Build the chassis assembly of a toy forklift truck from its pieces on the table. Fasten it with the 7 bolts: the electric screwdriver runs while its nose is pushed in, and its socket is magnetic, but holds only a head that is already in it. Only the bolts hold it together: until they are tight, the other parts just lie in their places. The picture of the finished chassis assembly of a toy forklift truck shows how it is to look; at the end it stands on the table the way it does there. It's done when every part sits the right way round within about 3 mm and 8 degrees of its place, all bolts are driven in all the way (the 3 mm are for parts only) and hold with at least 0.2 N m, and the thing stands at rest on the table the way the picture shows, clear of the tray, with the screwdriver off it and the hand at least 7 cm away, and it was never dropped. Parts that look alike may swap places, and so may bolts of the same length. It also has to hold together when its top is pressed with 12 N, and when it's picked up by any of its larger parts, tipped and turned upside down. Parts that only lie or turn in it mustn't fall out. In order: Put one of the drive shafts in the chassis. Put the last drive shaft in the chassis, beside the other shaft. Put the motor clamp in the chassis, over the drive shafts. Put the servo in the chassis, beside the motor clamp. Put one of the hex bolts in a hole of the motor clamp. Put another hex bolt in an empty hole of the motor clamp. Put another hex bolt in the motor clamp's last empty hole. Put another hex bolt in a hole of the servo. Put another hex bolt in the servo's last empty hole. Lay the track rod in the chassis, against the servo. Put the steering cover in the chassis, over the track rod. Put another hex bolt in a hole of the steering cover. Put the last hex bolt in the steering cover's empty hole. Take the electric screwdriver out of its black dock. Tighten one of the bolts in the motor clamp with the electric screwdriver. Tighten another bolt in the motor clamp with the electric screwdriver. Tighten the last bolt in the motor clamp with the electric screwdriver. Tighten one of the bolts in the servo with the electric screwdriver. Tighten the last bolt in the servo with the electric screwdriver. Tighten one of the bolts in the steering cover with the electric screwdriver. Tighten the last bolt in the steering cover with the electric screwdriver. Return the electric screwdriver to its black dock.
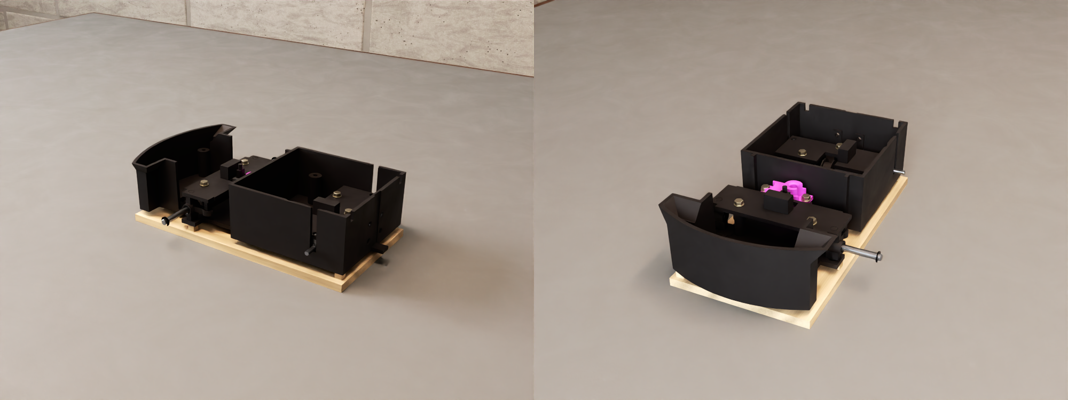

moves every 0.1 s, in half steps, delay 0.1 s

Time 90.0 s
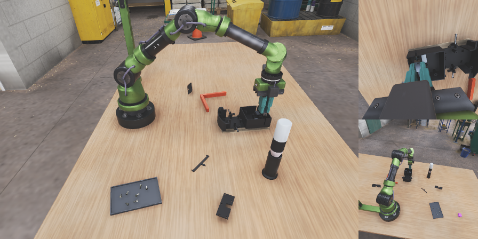C537 R577629426500600500400500491012e505544439

hold
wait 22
R502502501
R504504502
R504506502
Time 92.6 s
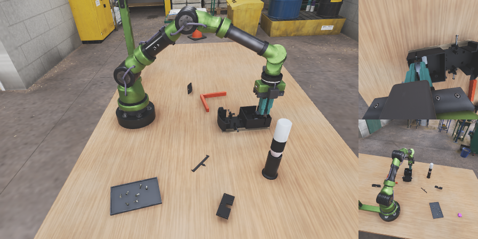C537 R577630426500600500400500492012e506545439

R501508498
hold
R499506497
hold
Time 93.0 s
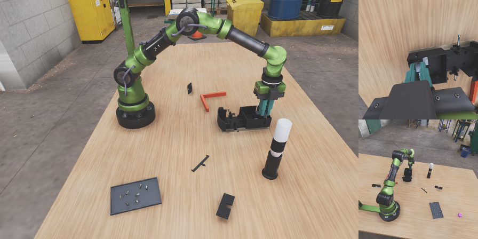C537 R577631426500600500400500492012e506545439

R500504500
hold
R500504500
R500502500
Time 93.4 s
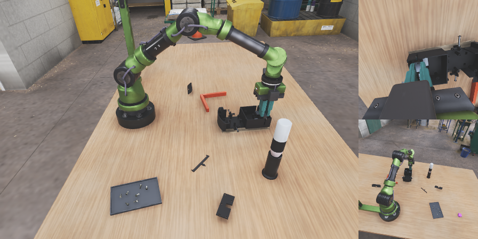C537 R577632426500600500400500492012e506546439

hold
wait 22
R501500498
R500502496
R499510497
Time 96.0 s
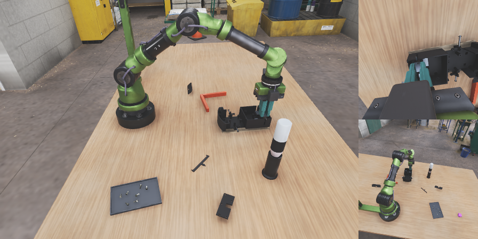C537 R577632426500600500400500492012e507546438

R498520499
R499522502
R500518500
R500512500
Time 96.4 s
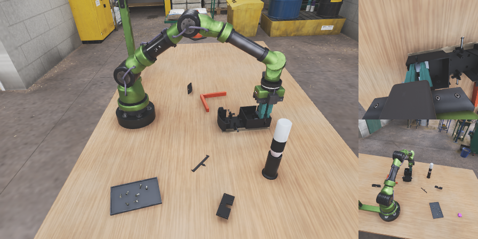C537 R577636426500600500400500492012e508547438

R500508500
R500506500
hold
R500504500
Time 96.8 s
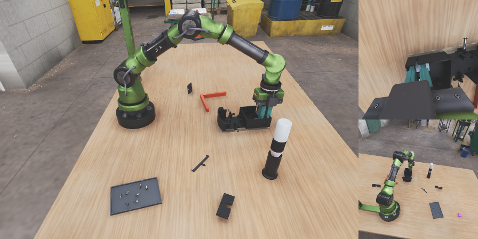C537 R577638426500600500400500492012e508548438

R500504500
hold
hold
hold
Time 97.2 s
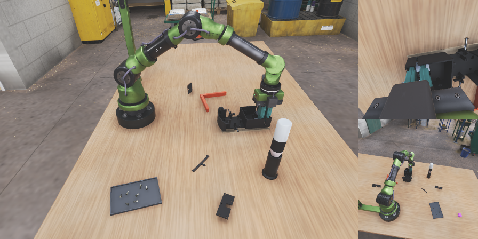C537 R577638426500600500400500492012e508548438

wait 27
R499502497
hold
R501502498
hold
hold
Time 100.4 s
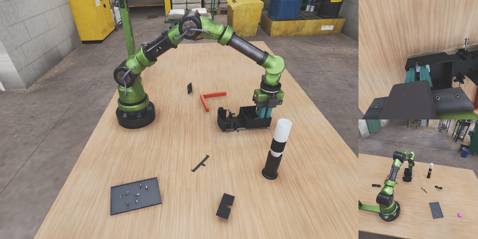C537 R577639425499600500400499492012e508548438

hold
hold
R500500500
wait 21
R500500500500500500515
R500500500500500500505
hold
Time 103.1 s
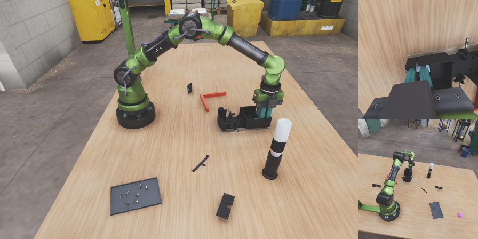C537 R577639425500600500400500492012e508548438

hold
hold
hold
hold
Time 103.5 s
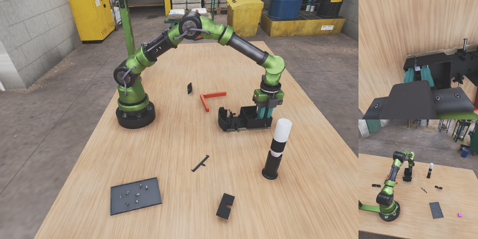C537 R577639425500600500400500492017e508548438

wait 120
R500494500
R500472500
R496446498500502500500
R487430491500508500500
